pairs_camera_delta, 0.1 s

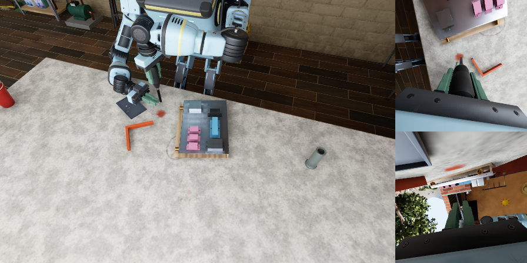R -202 -142 1073, 86 45 -23, 50 -71 50, 10. L -176 -222 928, 4 59 80, -55 69 -48, 37. Base. Camera 857, -3 -59 -81

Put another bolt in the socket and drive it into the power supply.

R: position x=-20 y=-4 z=+8 rotation rx=+1.7 ry=-6.1 rz=+3.8 | L: position x=+23 y=+16 z=-19 rotation rx=+0.0 ry=-0.1 rz=+0.1 grip=-10 | base forward=+0 left=+0 turn_left=+0.0
